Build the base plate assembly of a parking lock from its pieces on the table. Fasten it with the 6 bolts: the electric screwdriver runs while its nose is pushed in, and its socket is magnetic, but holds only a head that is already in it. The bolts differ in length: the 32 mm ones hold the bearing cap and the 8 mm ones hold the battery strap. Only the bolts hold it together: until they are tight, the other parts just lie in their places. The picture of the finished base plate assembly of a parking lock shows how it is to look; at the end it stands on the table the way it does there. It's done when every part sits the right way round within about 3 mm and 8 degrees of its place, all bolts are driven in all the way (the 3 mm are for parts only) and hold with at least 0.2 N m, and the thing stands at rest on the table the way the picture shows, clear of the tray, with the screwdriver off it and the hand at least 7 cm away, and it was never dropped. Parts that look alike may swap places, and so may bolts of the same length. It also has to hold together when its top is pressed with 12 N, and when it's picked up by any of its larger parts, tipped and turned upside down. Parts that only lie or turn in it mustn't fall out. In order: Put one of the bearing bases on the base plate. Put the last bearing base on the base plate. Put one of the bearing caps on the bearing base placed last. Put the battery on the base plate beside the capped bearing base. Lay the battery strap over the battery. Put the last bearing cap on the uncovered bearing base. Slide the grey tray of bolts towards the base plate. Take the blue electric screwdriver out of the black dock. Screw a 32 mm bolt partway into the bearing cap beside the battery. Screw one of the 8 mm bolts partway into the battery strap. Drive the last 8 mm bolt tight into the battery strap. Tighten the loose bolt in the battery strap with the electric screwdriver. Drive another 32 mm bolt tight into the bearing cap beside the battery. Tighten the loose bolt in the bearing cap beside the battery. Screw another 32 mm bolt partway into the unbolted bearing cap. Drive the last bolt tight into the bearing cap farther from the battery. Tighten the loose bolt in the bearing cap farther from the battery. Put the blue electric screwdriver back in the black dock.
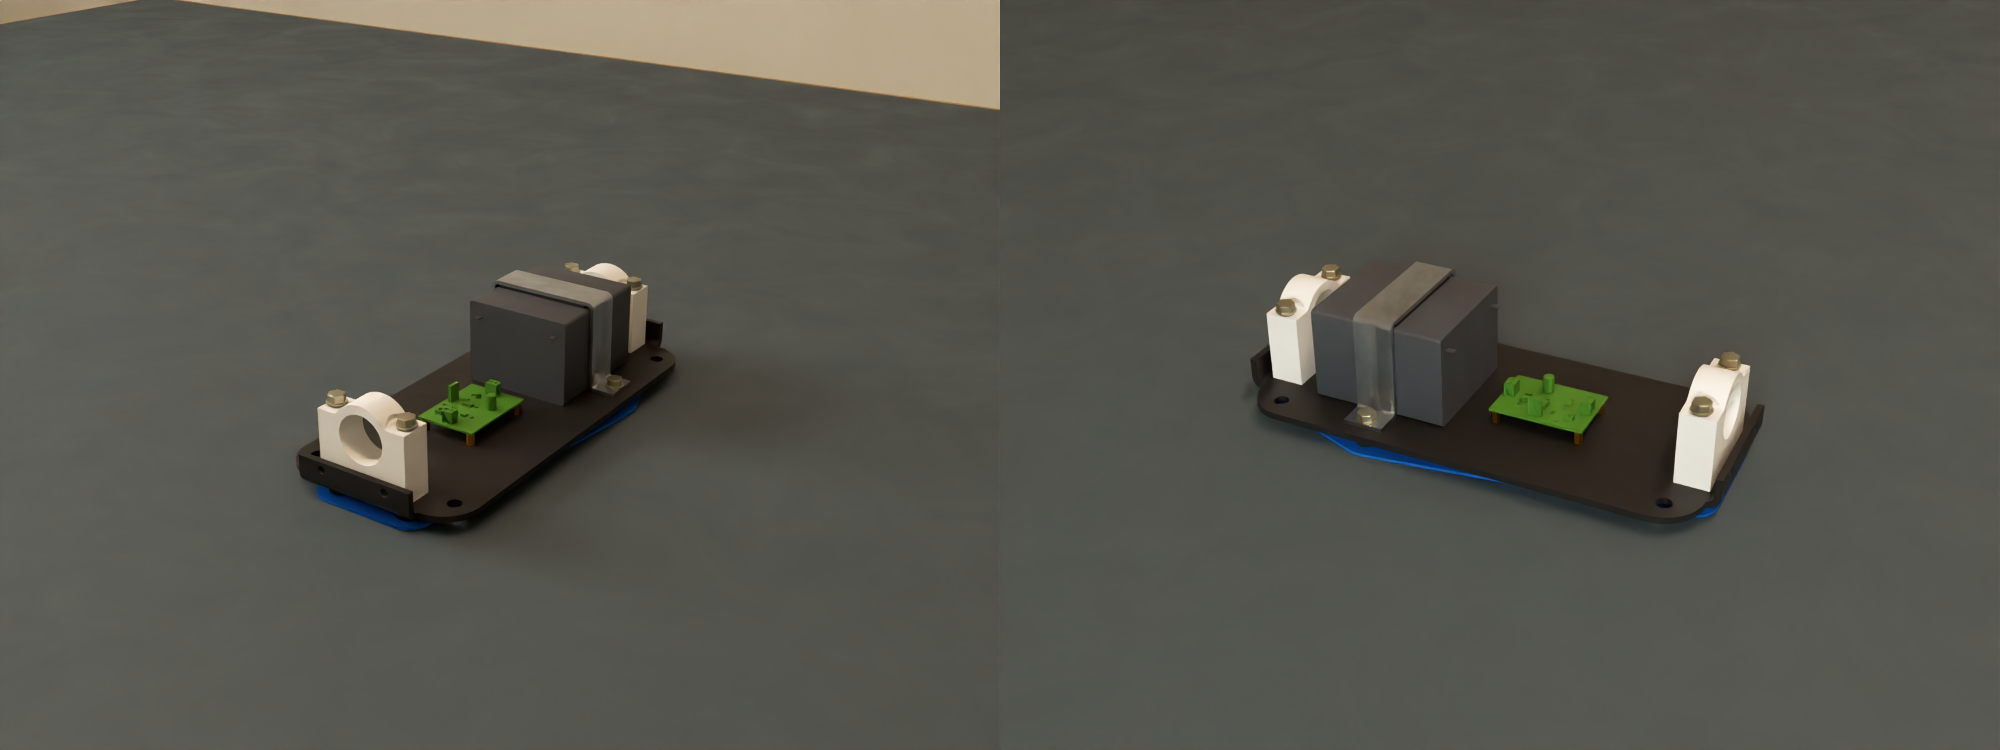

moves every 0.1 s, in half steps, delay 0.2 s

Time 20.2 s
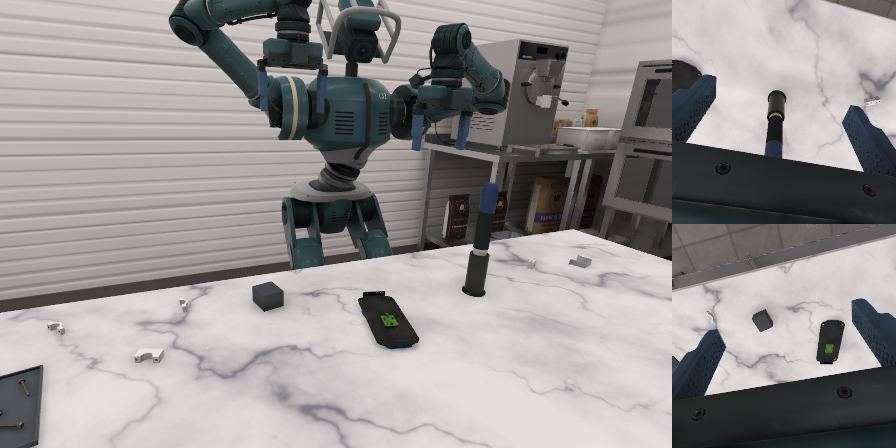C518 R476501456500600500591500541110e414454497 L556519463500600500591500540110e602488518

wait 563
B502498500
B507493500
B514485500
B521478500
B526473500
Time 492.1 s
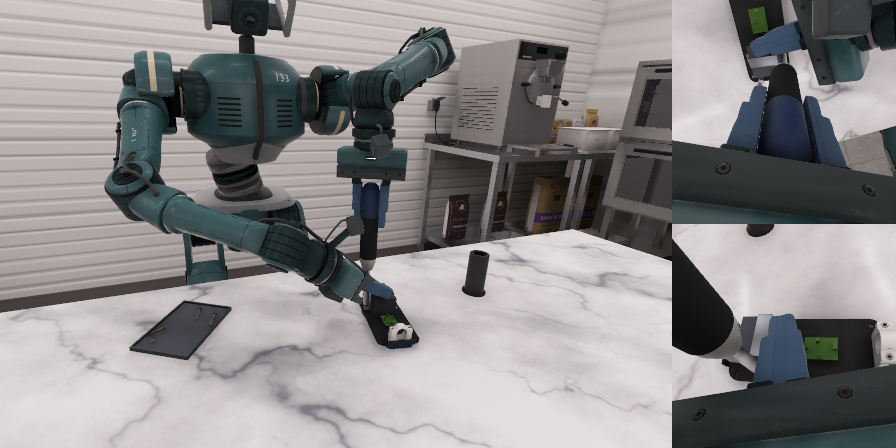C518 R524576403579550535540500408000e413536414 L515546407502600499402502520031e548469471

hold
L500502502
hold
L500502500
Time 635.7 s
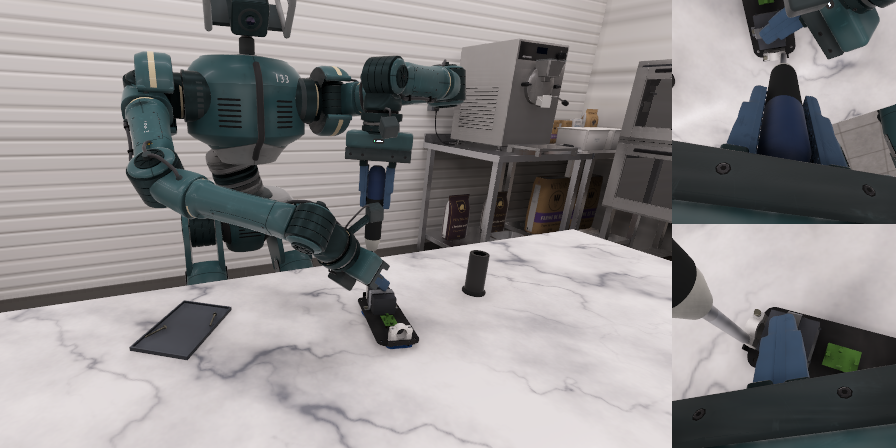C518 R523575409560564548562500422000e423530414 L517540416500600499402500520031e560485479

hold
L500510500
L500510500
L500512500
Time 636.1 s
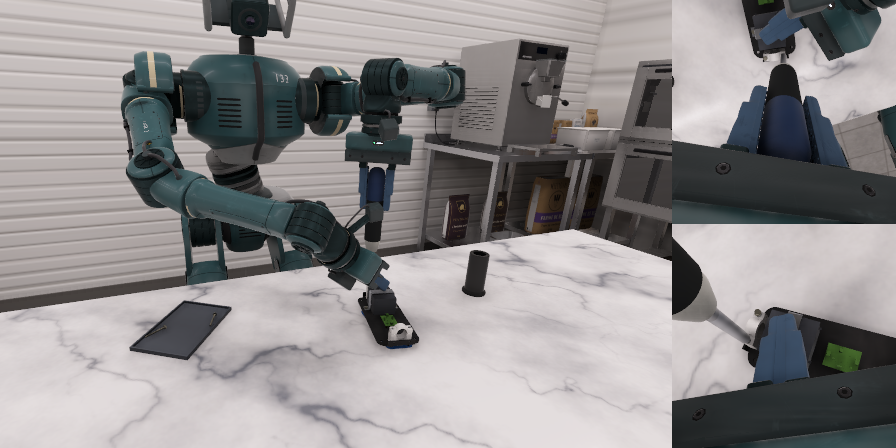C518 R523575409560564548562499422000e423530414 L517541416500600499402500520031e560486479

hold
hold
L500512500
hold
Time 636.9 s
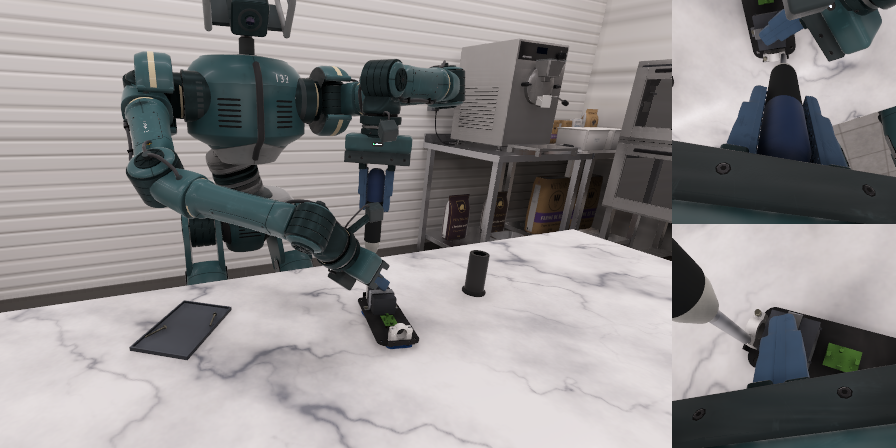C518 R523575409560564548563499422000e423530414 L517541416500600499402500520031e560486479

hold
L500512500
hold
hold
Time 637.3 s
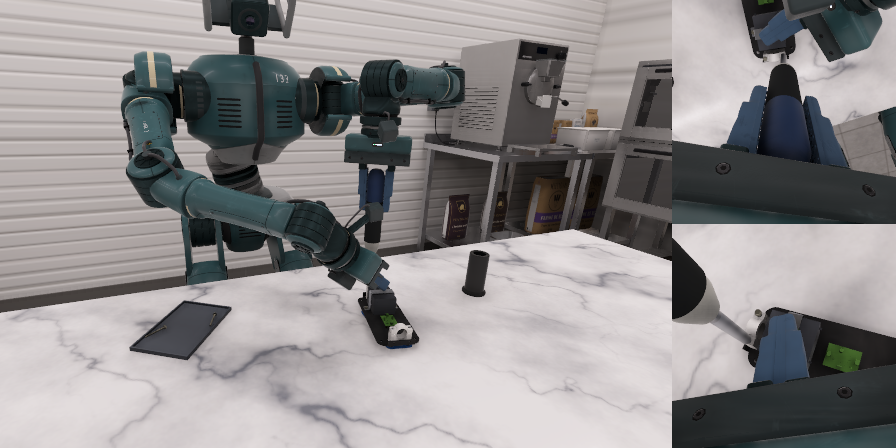C518 R523575409560564548563499422000e423530414 L517541416500600499402500520031e560486478

L502512500
hold
L500514500
hold
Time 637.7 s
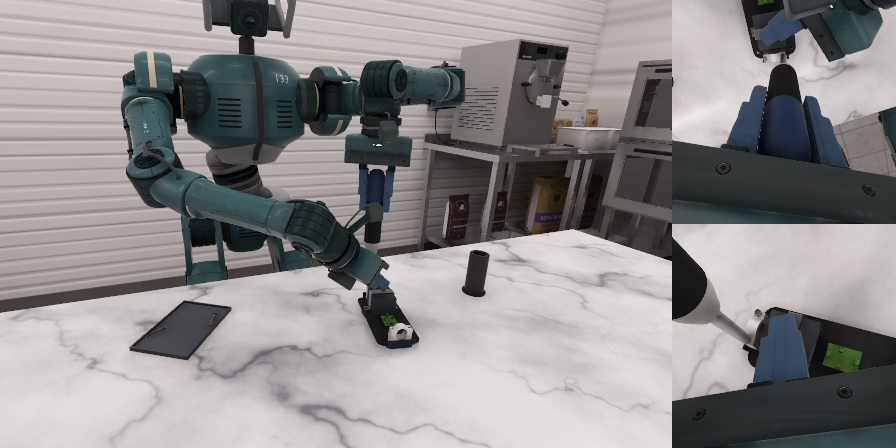C518 R523575409560564548562499422000e423530414 L517542416500600499402500520031e560486479

L500512500
hold
hold
L502512500
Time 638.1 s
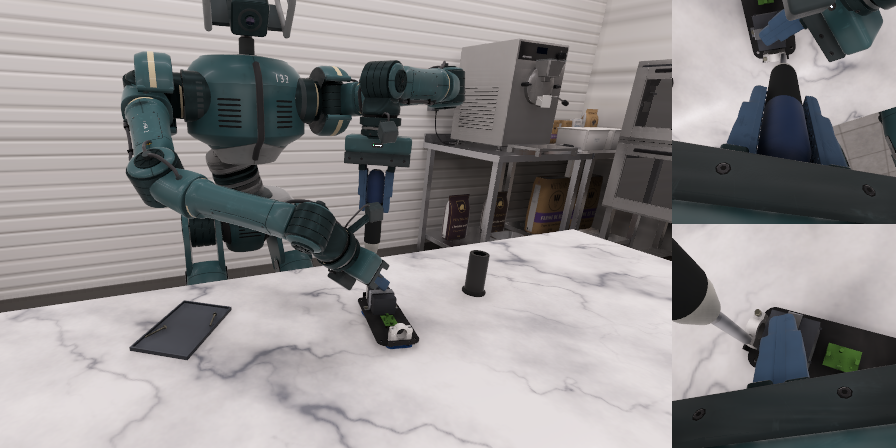C518 R523575409560564548562499422000e423530414 L517542416500600499402500520031e560486478

hold
L500514500
hold
L500512500
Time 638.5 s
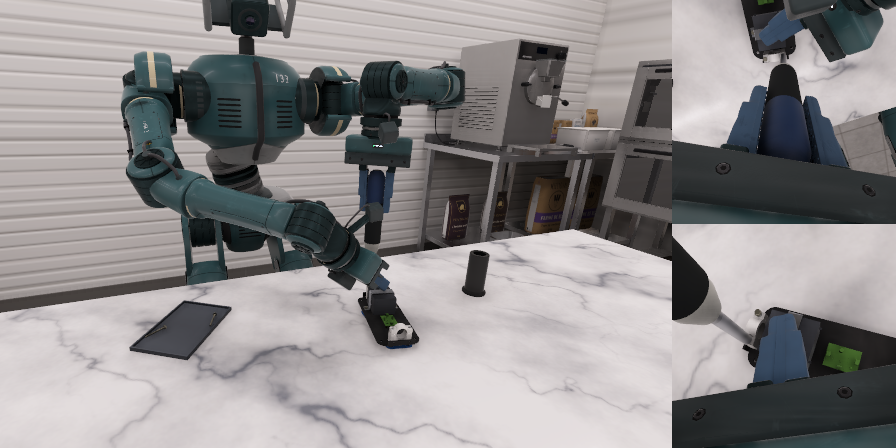C518 R523575409560564548562499422000e423530414 L517542416500600499402500520031e560486479

hold
hold
L502512500
hold
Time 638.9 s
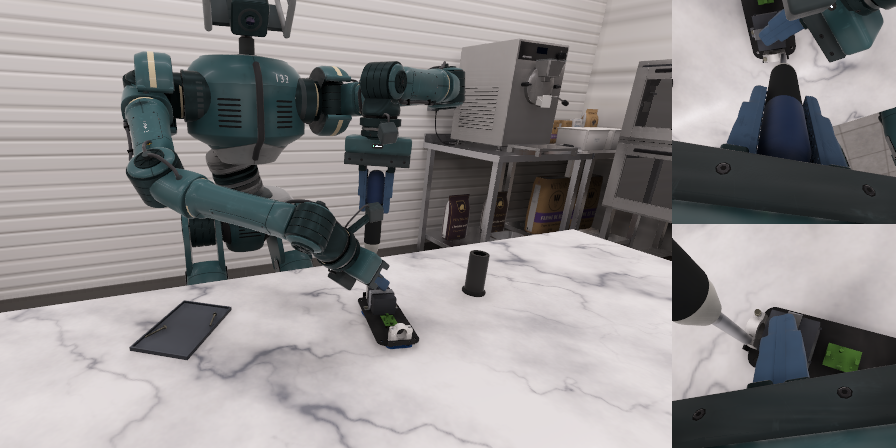C518 R523575409560564548562499422000e423530414 L517542416500600499402500520031e560486478

L500514500
hold
L500512500
hold
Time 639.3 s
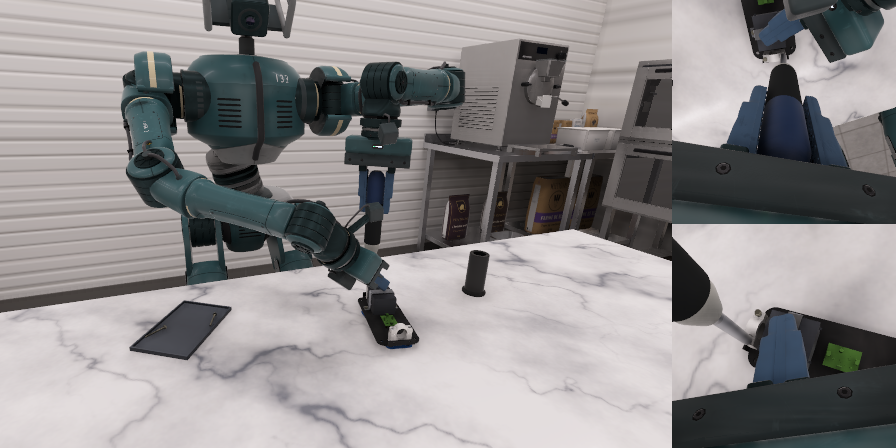C518 R523575409560564548563499422000e423530414 L517542416500600499402500519031e560486479

L502512500
hold
L500512500
L500514500
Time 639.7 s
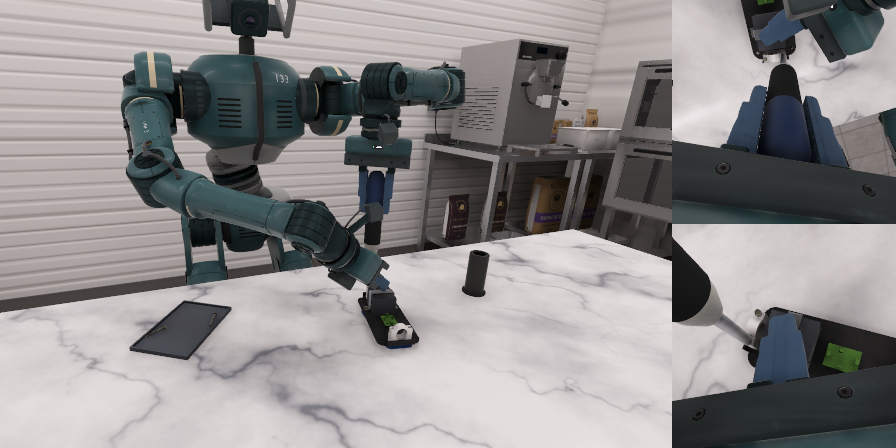C518 R523575409560564548562499422000e423530414 L517542416500600499402500520031e560486479

hold
hold
hold
hold
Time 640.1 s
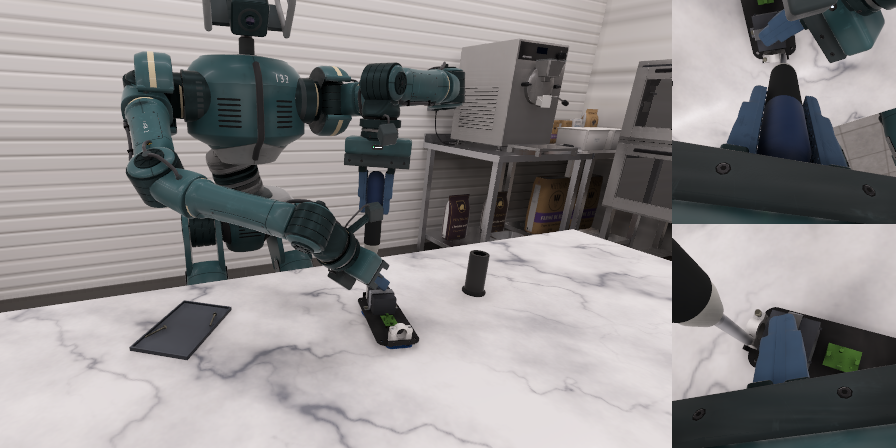C518 R523575409560564548562499422000e423530414 L517543416500600499402500520031e560487478

hold
hold
hold
hold
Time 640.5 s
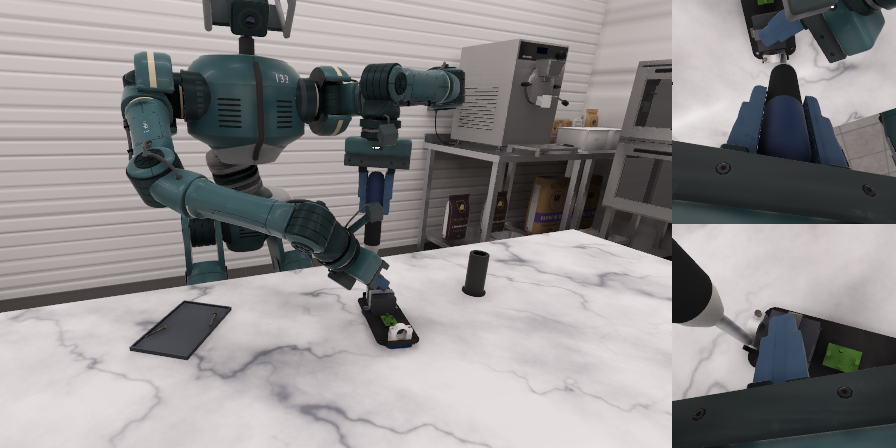C518 R523575409560564548562499422000e423530414 L517543416500600499402500520031e560487478

L502514500
hold
hold
hold
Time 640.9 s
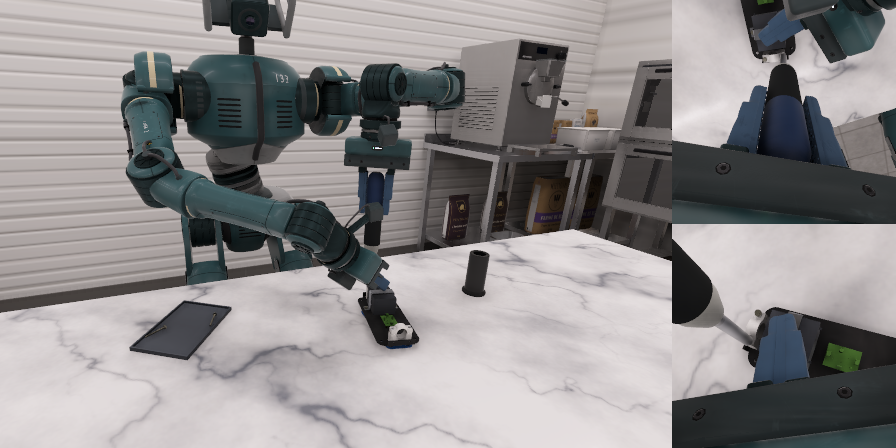C518 R523575409560564548562499422000e423530414 L517543416500600499402500519031e560487478

hold
hold
hold
hold
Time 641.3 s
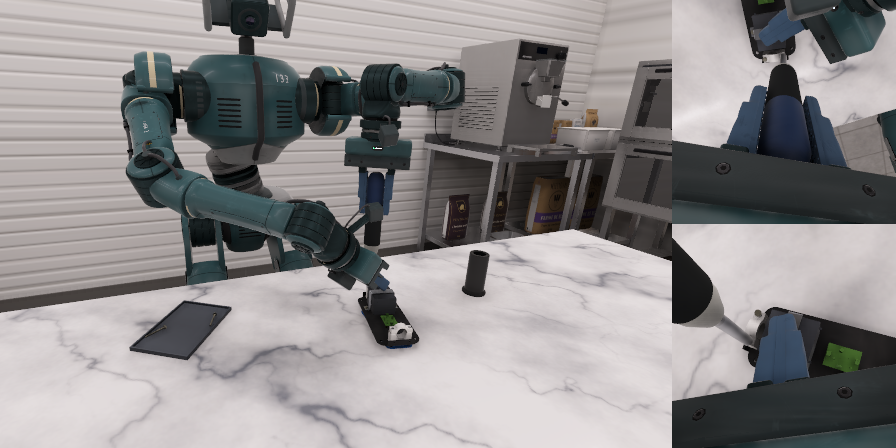C518 R523575409560564548562499422000e423530414 L517543416500600499402500518031e560487479

hold
hold
hold
hold
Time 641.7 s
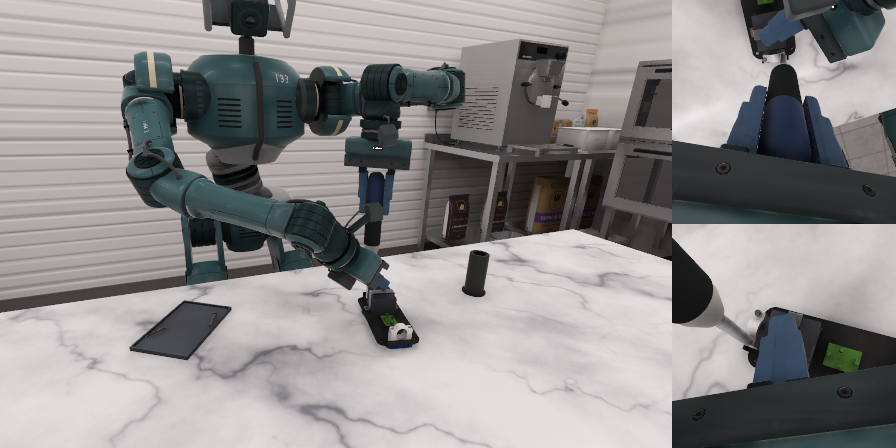C518 R523575409560564548562499422000e423530414 L517543416500600499402500519031e560487479

hold
hold
hold
Le499622494
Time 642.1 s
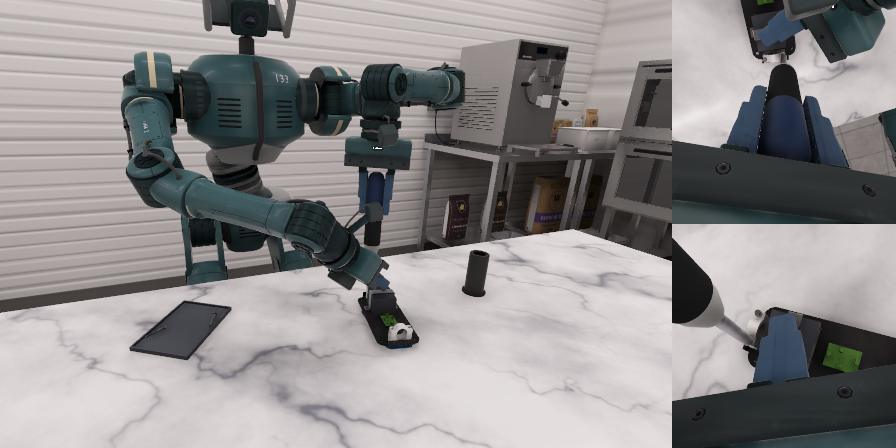C518 R523575409560564548562499422000e423530414 L517543416500600499402500520031e560487479

Re500500500
Le500562502
hold
hold
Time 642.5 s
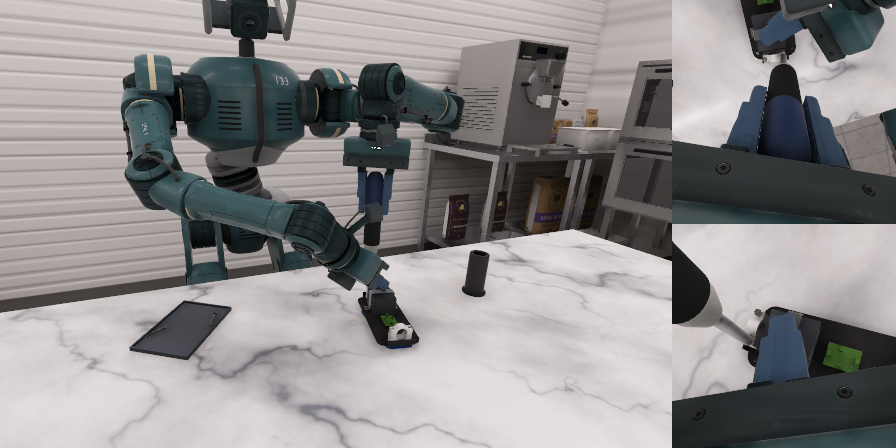C518 R524575409560564547562499422000e423530414 L517543416500600499402500520031e560501477

hold
hold
hold
hold
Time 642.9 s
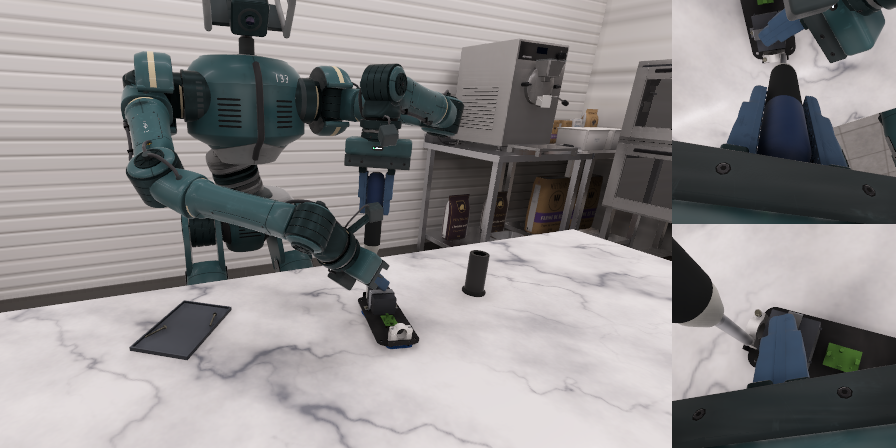C518 R523575409560564548563499422000e423530414 L517543416500600499402500520031e560501477

hold
hold
hold
hold
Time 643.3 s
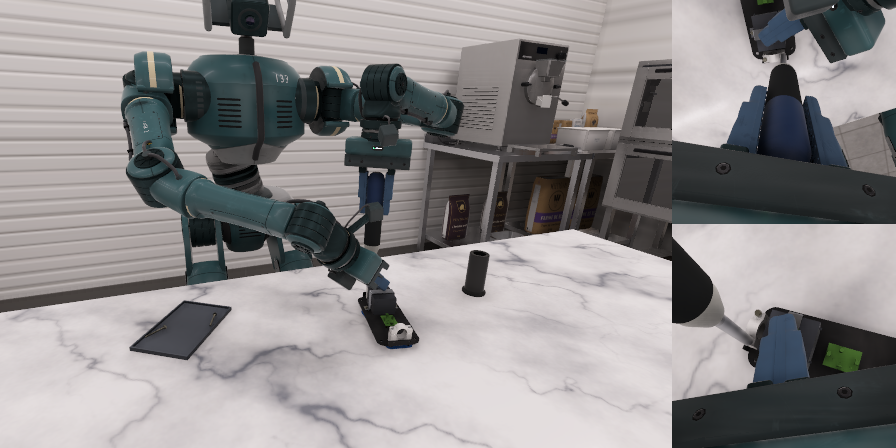C518 R523575409560564548563499422000e423530414 L517543416500600499402500520031e560501477

hold
hold
hold
hold
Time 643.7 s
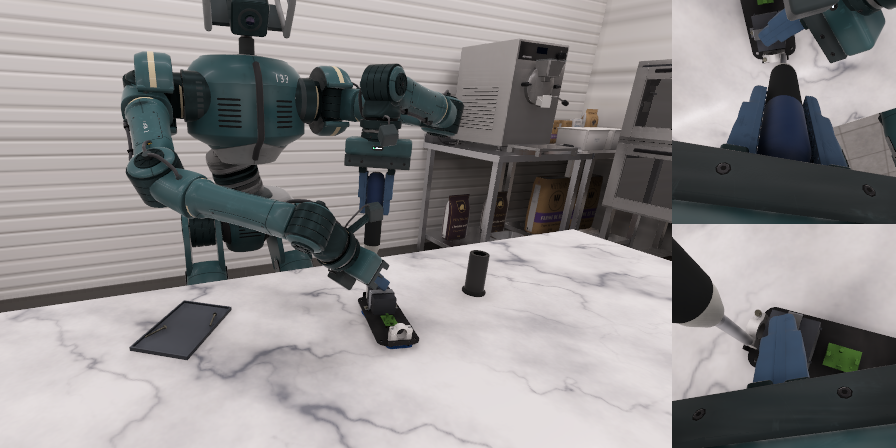C518 R523575409560564548562499422000e423530414 L517543416500600499402500520031e560501477

hold
hold
hold
hold
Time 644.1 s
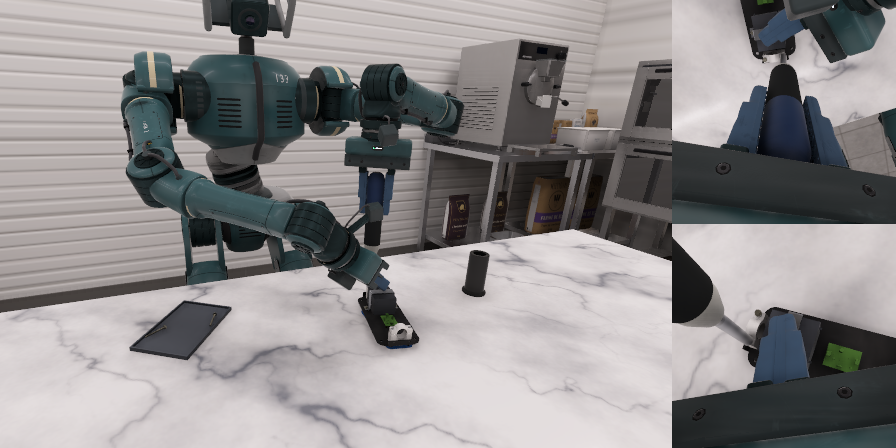C518 R523575409560564548562499422000e423530414 L517543416500600499402500520031e560501477

hold
hold
hold
hold
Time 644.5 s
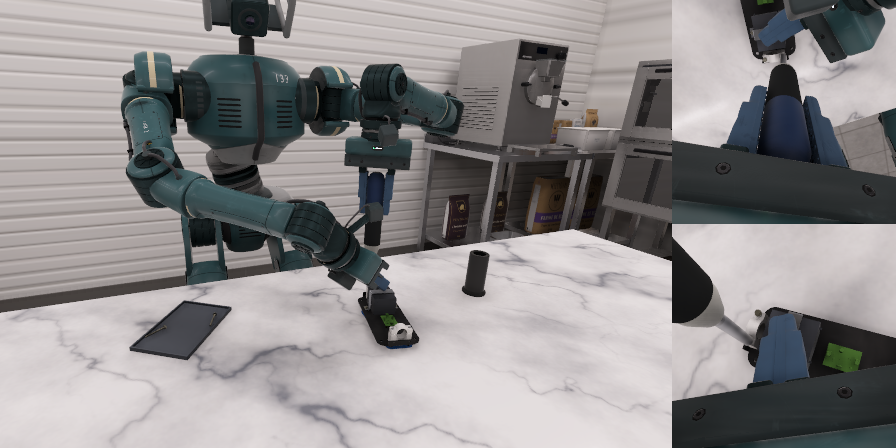C518 R523575409560564548562499422000e423530414 L517543416500600499402500520031e560501477

hold
hold
hold
hold
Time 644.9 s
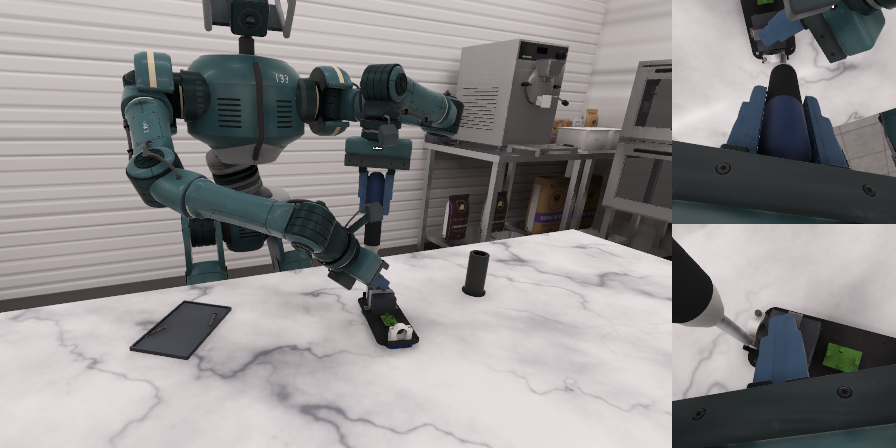C518 R523575409560564548562499422000e423530414 L517543416500600499402500520031e560501477

hold
hold
hold
hold
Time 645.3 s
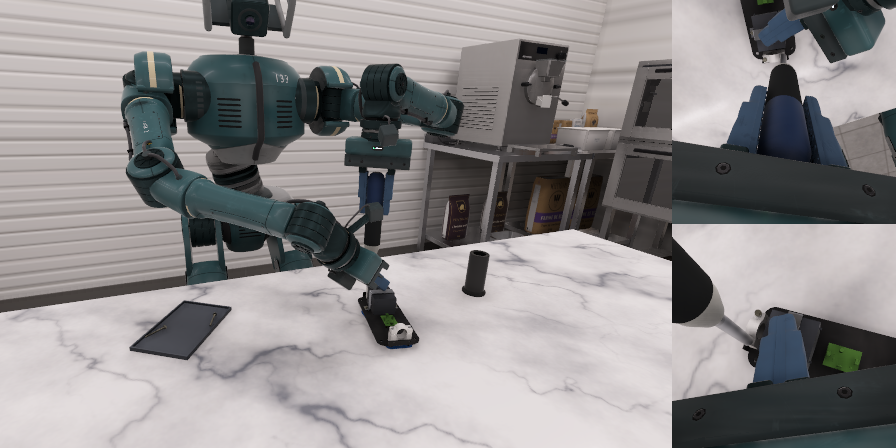C518 R523575409560564548562499422000e423530414 L517543416500600499402500520031e560501477

hold
hold
hold
hold
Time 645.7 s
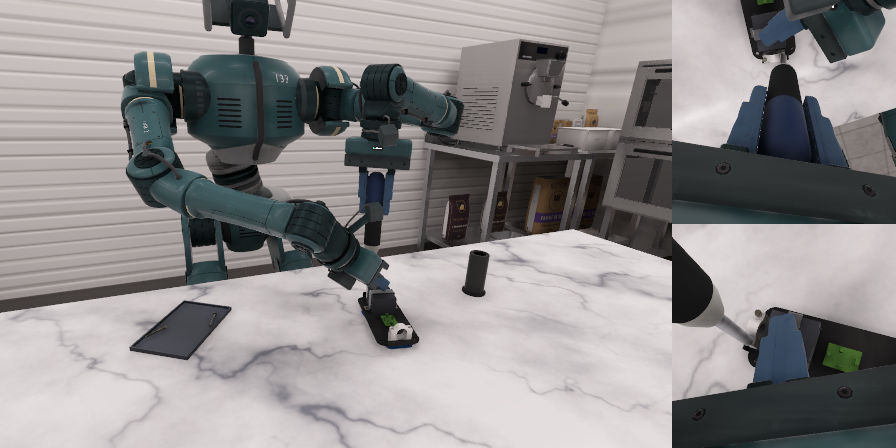C518 R523575409560564548562499422000e423530414 L517543416500600499402500520031e560501477

hold
hold
hold
hold
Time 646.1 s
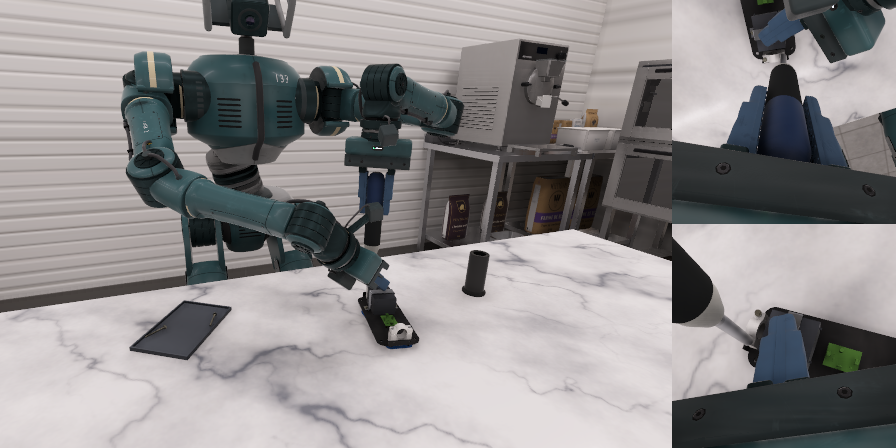C518 R523575409560564548562499422000e423530414 L517543416500600499402500520031e560501477

hold
hold
hold
hold
